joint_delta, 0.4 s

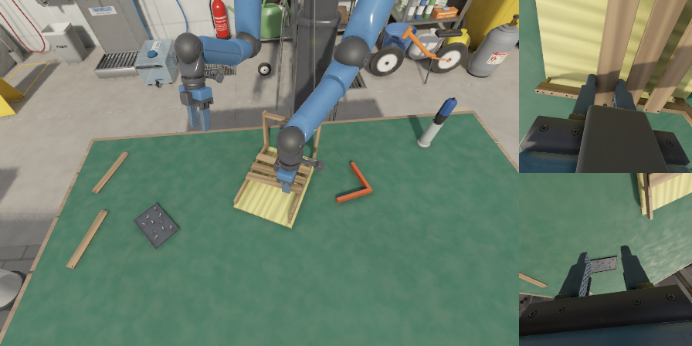R joints 14 4 117 6 -102 10, 497 -297 243, 34 3 -94, 35 92 15, 44. L joints -24 30 50 0 -80 -75, 558 3 73, 0 0 -100, -99 16 0, 29. Torso joints 775. Base. Camera 1017 67 802, -55 -19 -81, -24 97 -6

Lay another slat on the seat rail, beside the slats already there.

R495500499485503495500 L500501494500506500471 B500500500
